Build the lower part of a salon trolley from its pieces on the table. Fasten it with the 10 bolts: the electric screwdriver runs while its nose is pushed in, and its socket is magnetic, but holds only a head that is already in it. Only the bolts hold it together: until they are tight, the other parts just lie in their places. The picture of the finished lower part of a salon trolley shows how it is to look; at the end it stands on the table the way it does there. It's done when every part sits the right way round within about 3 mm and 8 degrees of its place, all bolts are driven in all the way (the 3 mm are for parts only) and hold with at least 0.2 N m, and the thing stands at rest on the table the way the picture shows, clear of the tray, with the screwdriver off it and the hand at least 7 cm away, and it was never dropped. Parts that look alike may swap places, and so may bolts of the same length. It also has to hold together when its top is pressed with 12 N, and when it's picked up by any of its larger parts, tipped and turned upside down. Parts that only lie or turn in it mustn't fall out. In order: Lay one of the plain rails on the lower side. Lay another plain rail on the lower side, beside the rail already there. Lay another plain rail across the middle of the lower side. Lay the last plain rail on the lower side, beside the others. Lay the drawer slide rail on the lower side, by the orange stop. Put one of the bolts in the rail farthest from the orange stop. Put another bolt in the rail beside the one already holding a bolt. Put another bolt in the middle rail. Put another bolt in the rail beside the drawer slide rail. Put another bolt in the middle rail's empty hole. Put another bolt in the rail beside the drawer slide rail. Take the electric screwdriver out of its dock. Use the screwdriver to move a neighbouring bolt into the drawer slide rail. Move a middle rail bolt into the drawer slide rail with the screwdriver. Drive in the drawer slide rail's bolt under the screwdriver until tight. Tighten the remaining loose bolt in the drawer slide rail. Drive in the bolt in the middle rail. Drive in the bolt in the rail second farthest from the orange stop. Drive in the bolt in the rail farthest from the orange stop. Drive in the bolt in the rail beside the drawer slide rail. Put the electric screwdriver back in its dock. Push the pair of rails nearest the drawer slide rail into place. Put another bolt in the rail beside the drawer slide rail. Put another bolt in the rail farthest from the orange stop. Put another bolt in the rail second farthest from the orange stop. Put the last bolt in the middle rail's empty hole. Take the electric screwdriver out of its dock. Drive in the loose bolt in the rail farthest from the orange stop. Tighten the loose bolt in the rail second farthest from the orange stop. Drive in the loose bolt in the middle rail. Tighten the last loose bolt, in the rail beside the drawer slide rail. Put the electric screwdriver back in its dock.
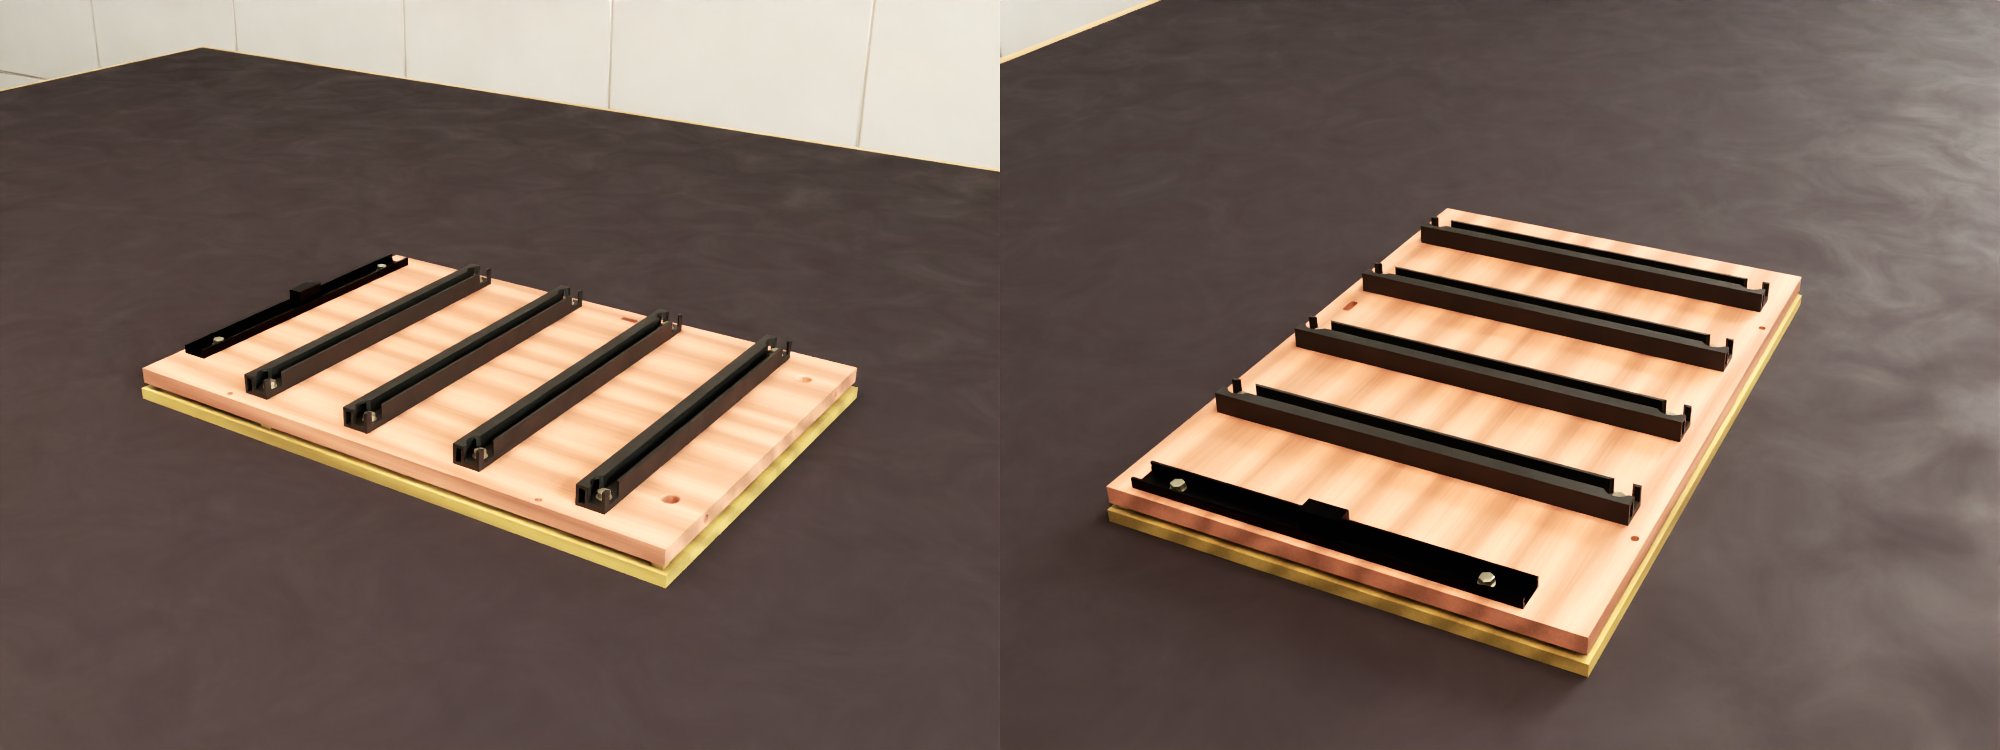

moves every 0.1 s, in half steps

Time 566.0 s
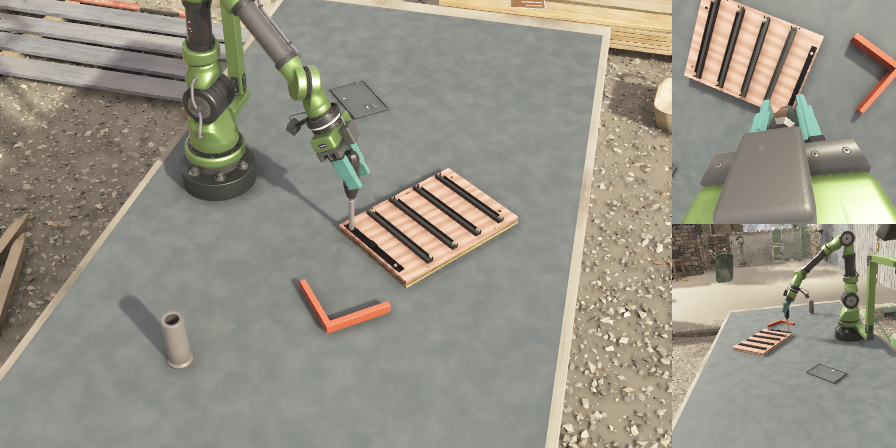C541 R507763581545588484465501407035e430669630

R500512500
hold
hold
hold
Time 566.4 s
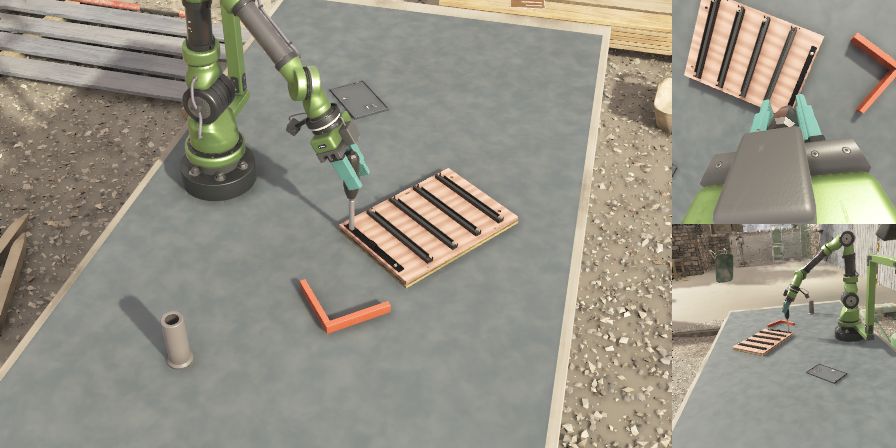C541 R507763581545588484465501406035e430669630

hold
R501512502
hold
hold
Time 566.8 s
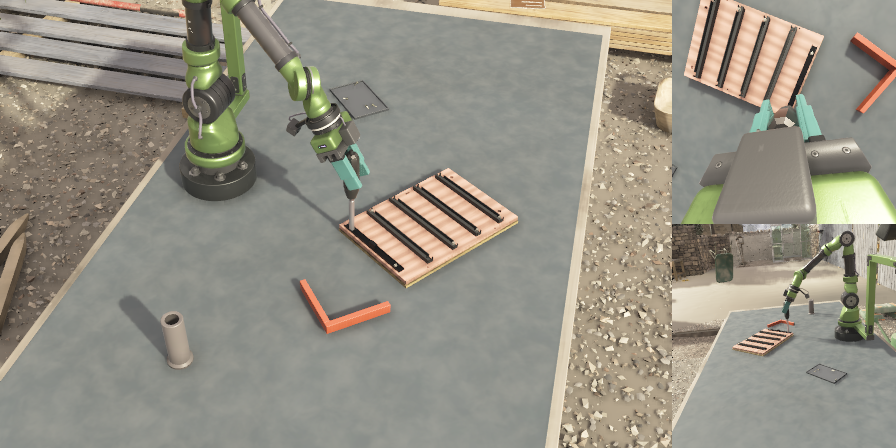C541 R507763581545588484465501407035e430669630

hold
hold
hold
hold
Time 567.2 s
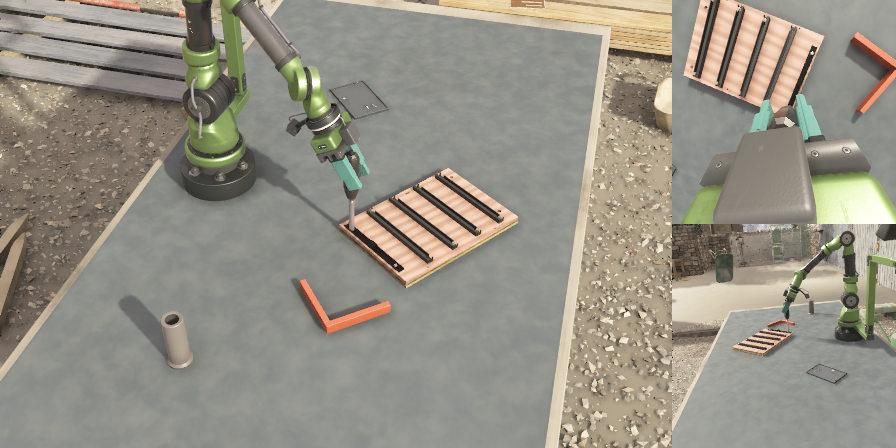C541 R507763581545588484465501406035e430669630

hold
hold
hold
hold
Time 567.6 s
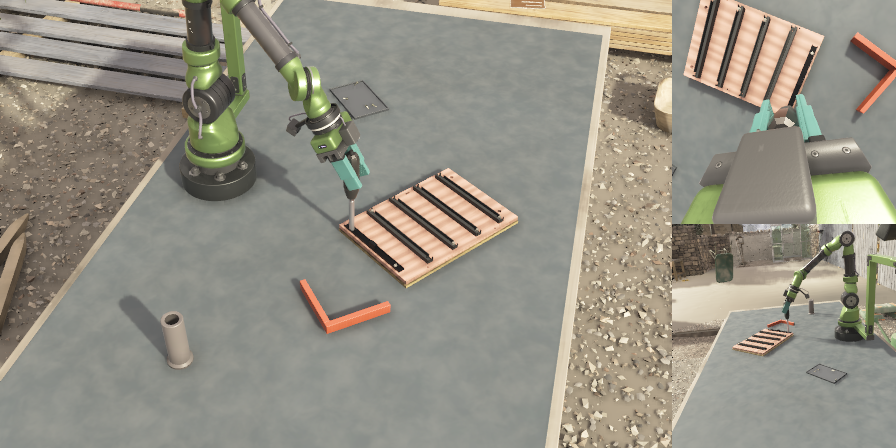C541 R507763581545588484465501406035e430669630

hold
R500508500
R498502501
R498498501
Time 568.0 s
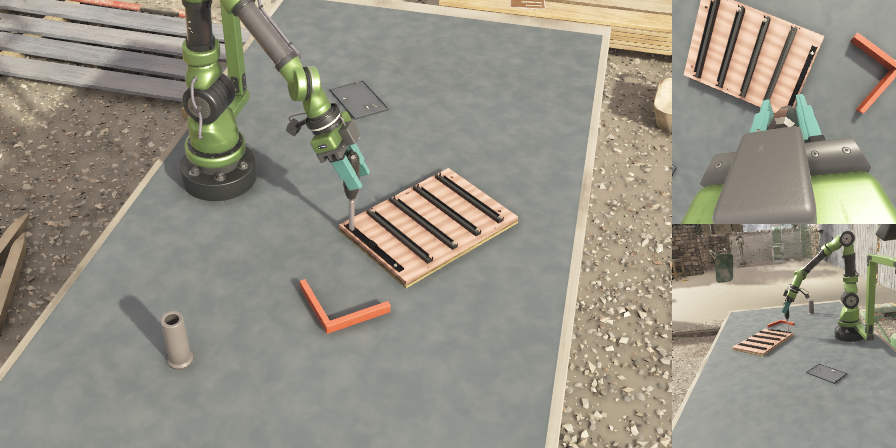C541 R507763581545588484465501406035e430669630

R500498500500498500500
R500498500501494502500
R502498499501494502500
R500496500500496500500
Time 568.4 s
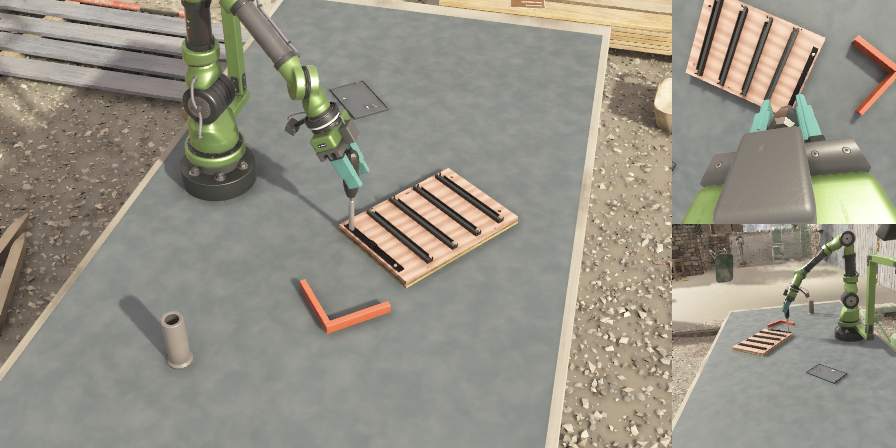C541 R507762581545588485467501406035e430669630

R500490500
R500488500
hold
hold
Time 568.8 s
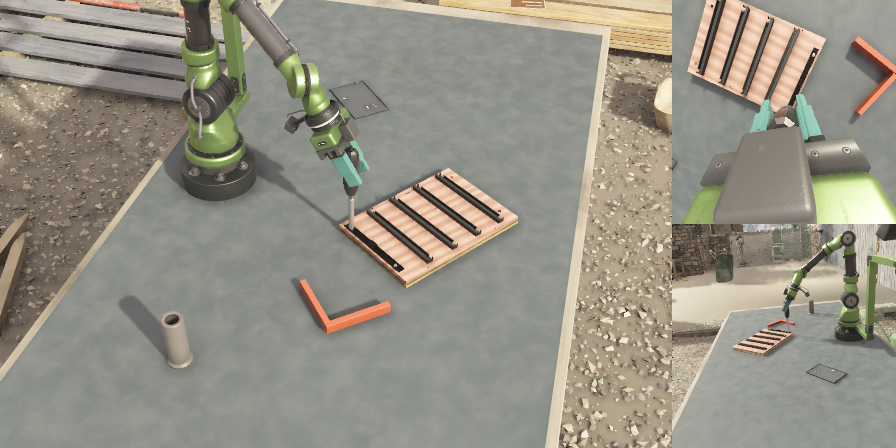C541 R507761581545588486468501405035e429669631

hold
hold
hold
hold
R500498500
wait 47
R502492499
R501482497
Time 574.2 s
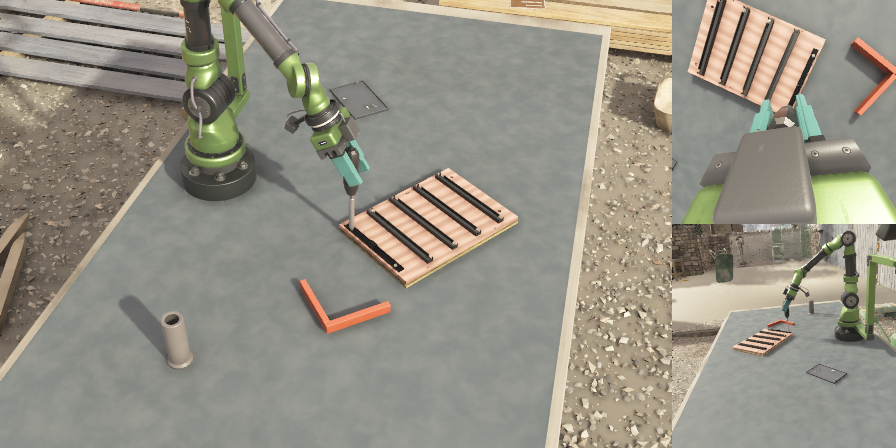C541 R507760581545588486468501405035e429669631

R512478484
R529480466
R542486447500502500500
R549492435500504500500
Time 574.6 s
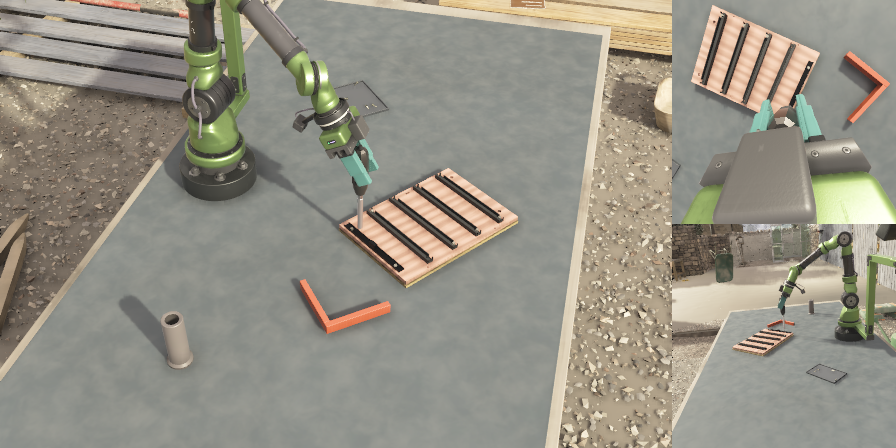C541 R512757575545588486468501405035e434670628

R551496428
R550498426500504500500e575518466
R550500430
R548502439497502499500
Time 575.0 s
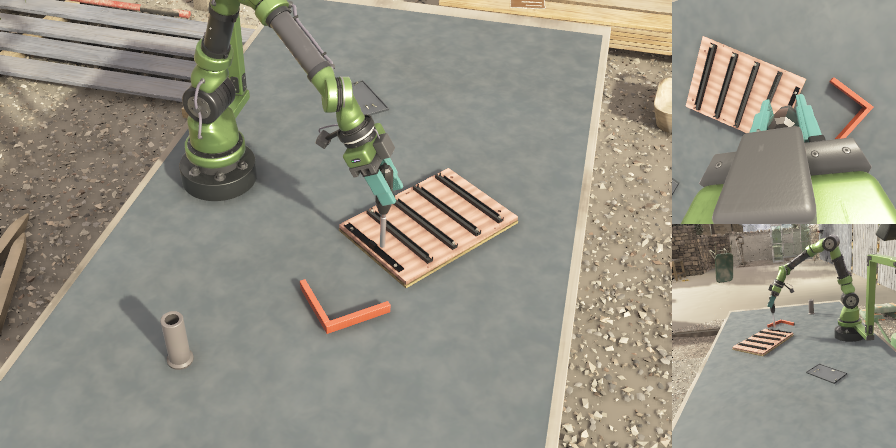C541 R523756560545588485466502406035e450673621

R535508456497502499500
R518516478
R506518492
R499514498
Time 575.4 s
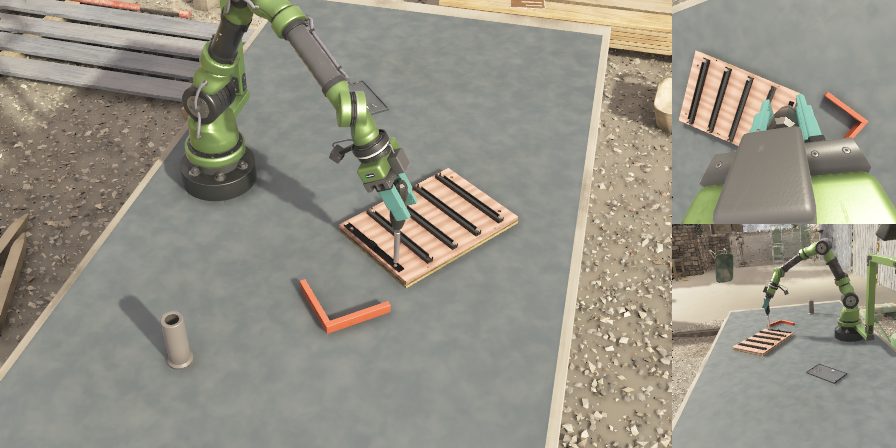C541 R528760553545588484465501406035e457677617

R498508501
R496504501
R498502501
R501502502
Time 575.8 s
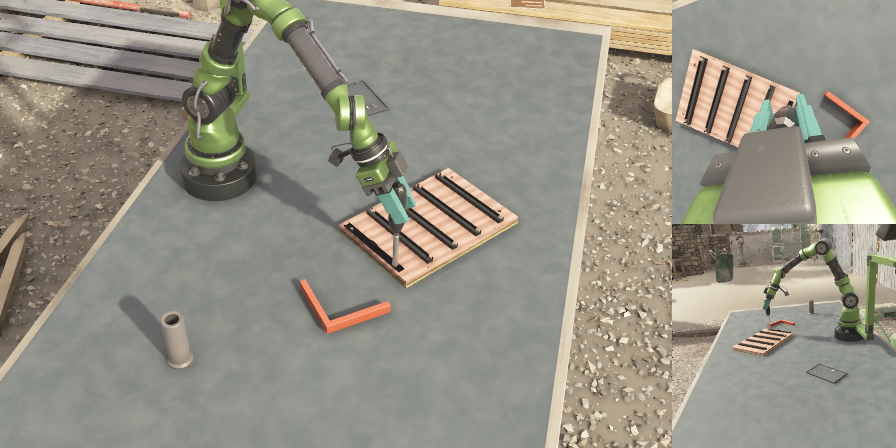C541 R528761554545588484465501406035e457677616

R503500503
R505500503
R504500501
R504500499
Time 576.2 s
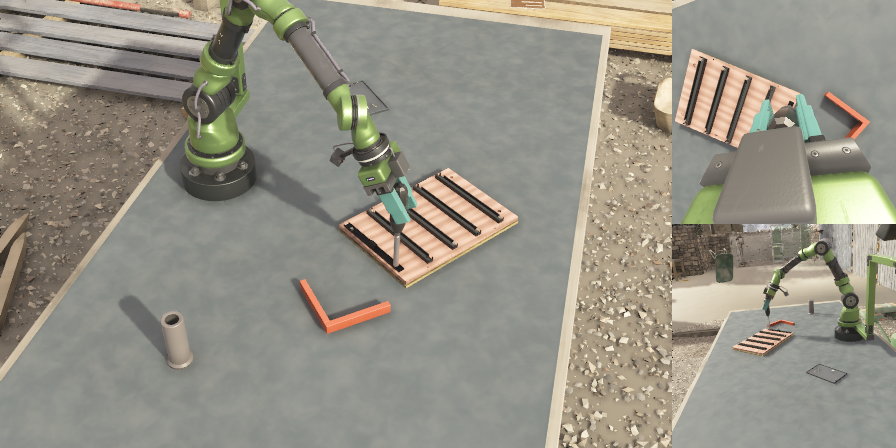C541 R529761554544588483465500406035e457677616

R503500497
R501500496
R499502496
R497502499
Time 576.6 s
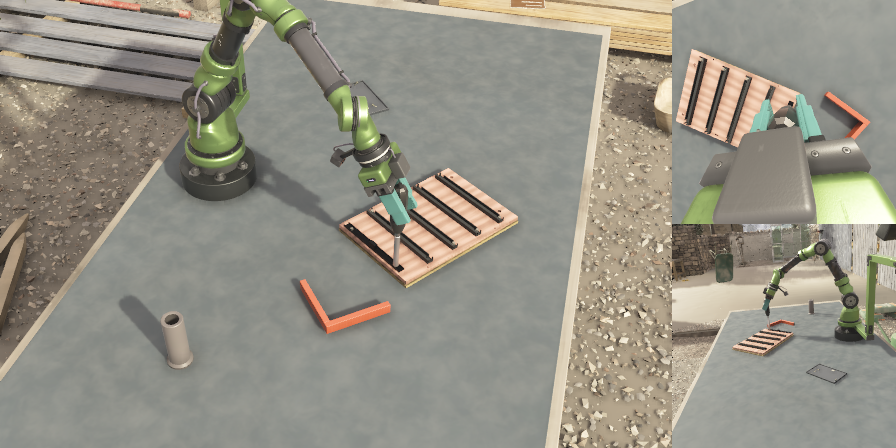C541 R528761553544588484465501406035e458677616

R498502501
R501504502
R501508502
R501510502
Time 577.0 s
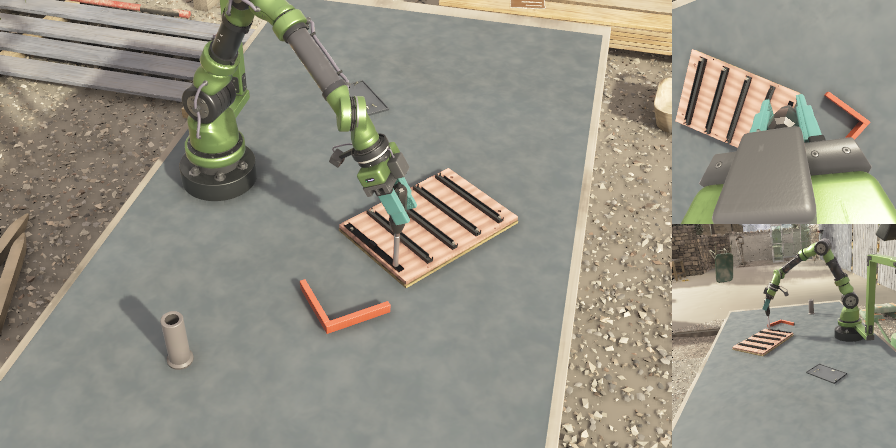C541 R528762553545588484465501406035e457677616

R501510502
R500510500
R502510499
hold
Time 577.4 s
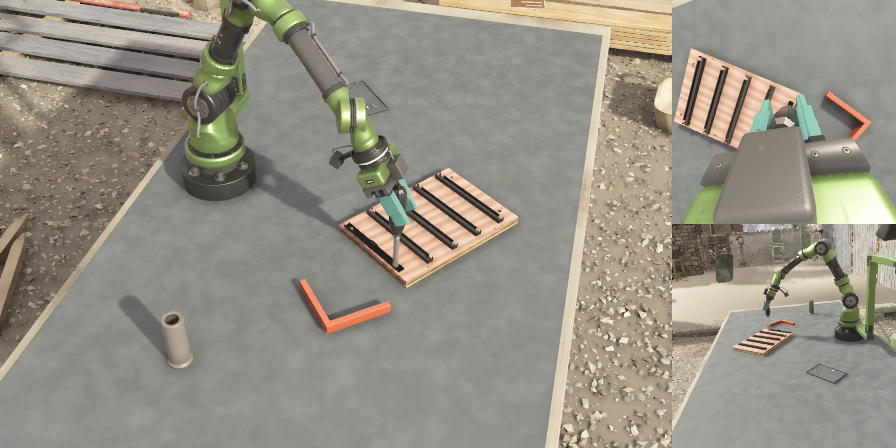C541 R528762553545588484465501406035e457677616

R502508499
hold
R500508500
hold
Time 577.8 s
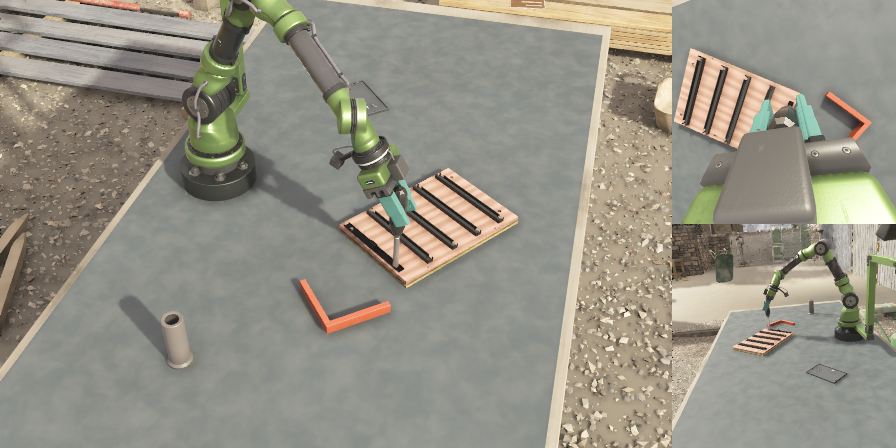C541 R528763553545588484465501406035e458677616

R501508502
hold
R500508500
hold
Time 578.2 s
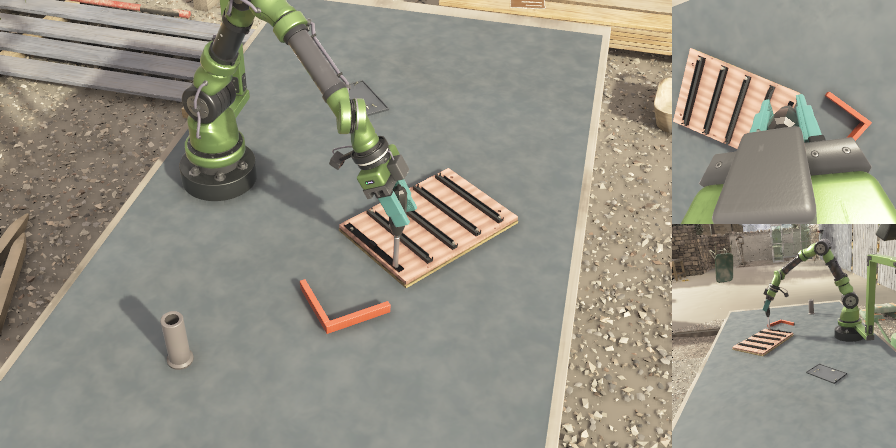C541 R528763554545588484465501406035e457677616

hold
hold
hold
hold
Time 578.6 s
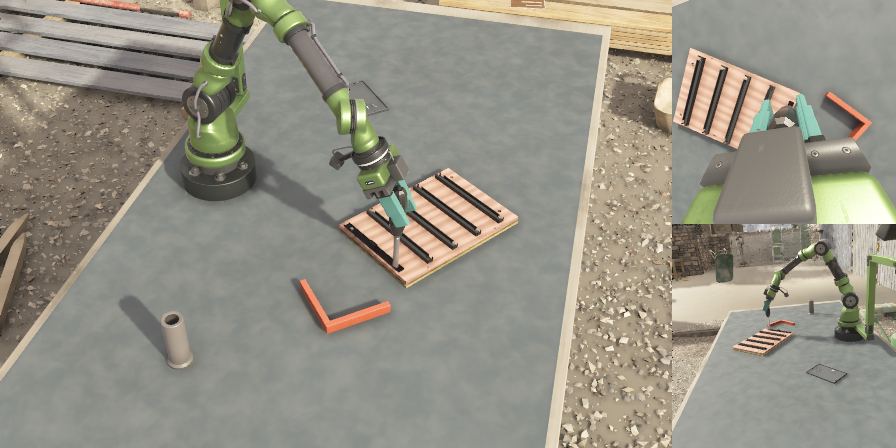C541 R528763553545588484465501406035e457677616

R500508500
hold
R502508499
R500508500500502500500
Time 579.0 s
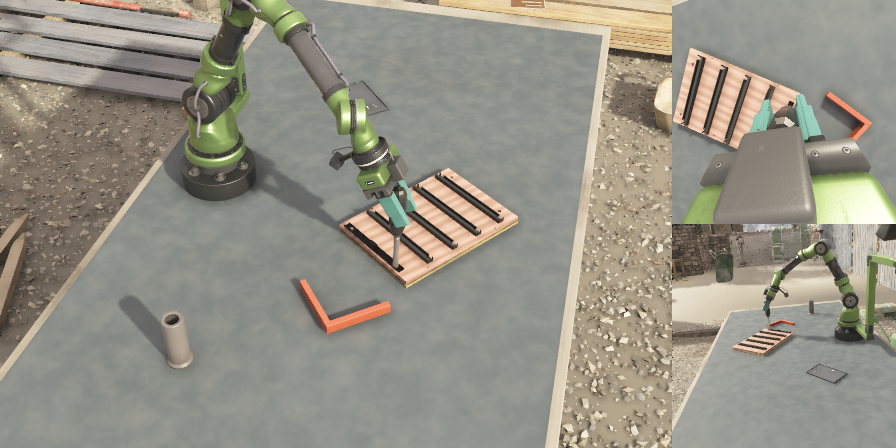C541 R528763553545588484465501406035e458677616

R500508500
hold
R500510500
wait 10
R500510500
hold
hold
hold
hold
hold
hold
hold
hold
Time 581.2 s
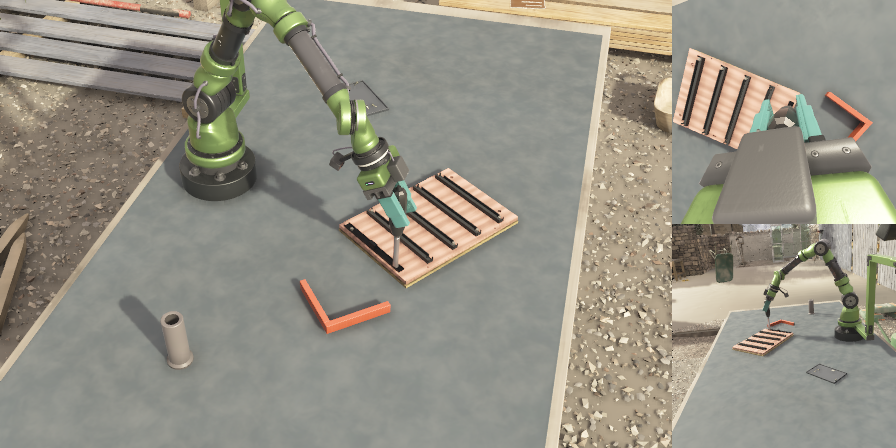C541 R528763553545588484465501406035e458677616

hold
hold
R500504500
R500500500
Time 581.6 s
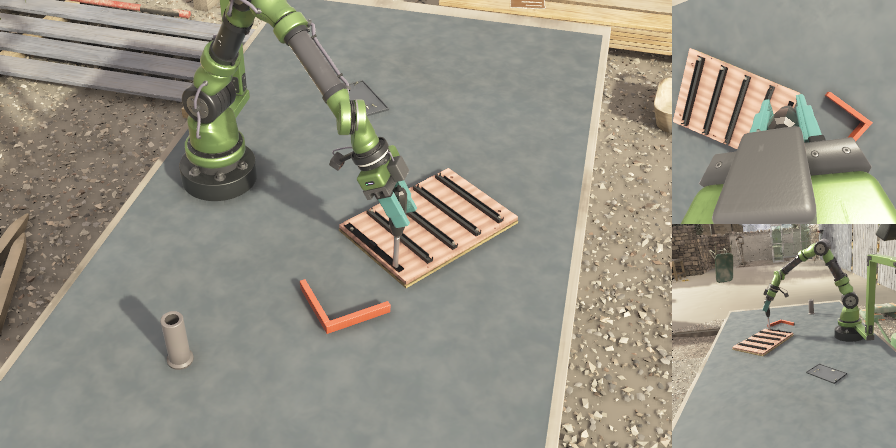C541 R528763553545588484465501406035e458677616

R500498500500498500500
R500498500500496500500
R501498502500494500500
R501496502500494500500
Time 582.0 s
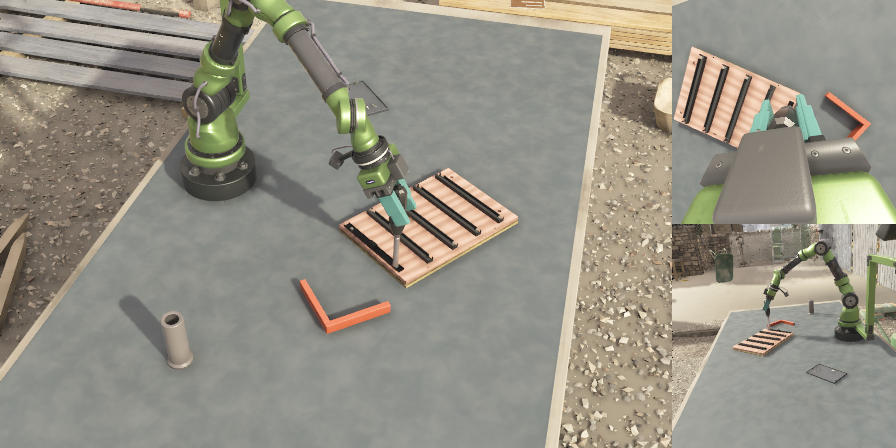C541 R528762554545588485467501406035e457677615

R500492500
R500488500
R500488500
hold
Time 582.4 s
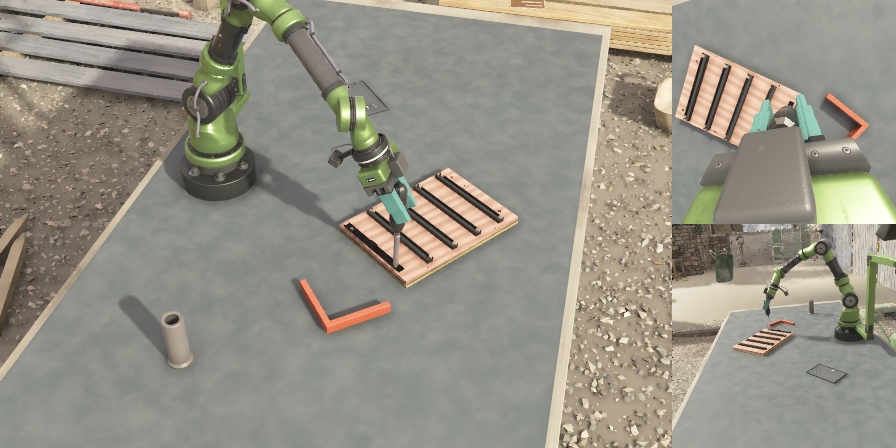C541 R528761554545588486468501405035e457677616

hold
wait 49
R500492500
R500484500
R512476505
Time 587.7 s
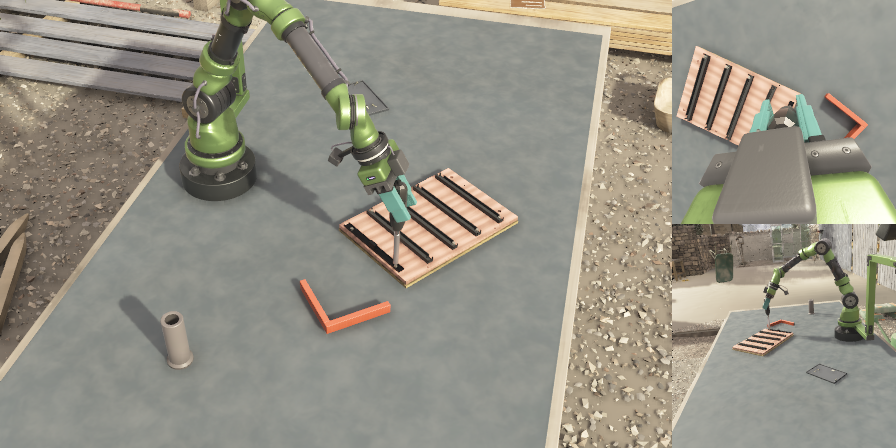C541 R528759554545588486468501405035e456677616

R529476512500502500500
R551480522
R568490531500502500500
R578498537500502500500
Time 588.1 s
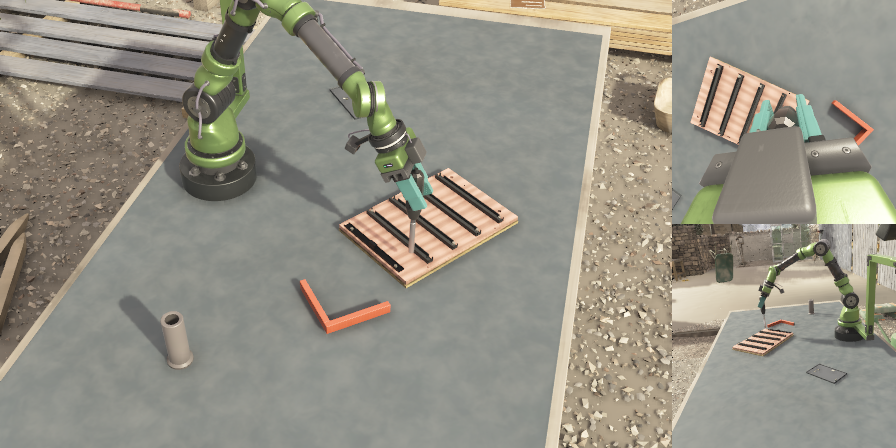C541 R538756558545588485467501406035e460678618

R579500538500504500500
R574498538
R569500535499502498500
R554506527499502498500
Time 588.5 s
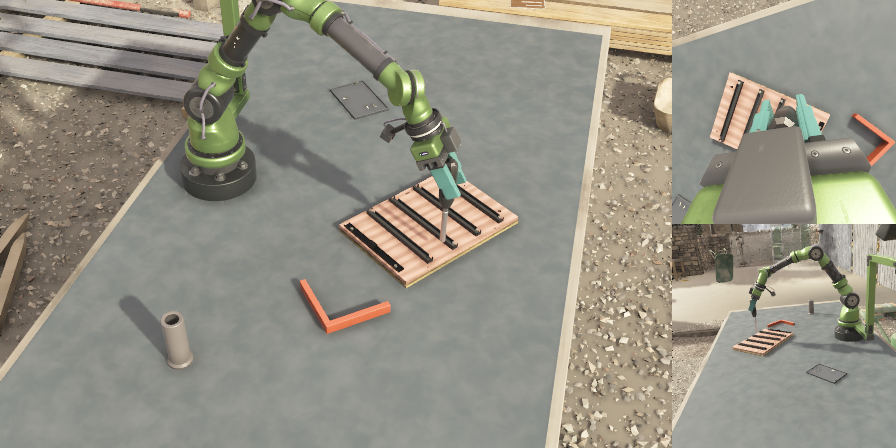C541 R554756566544588484465501406035e469682620

R532514515
R512516505
R503514501
R498510501
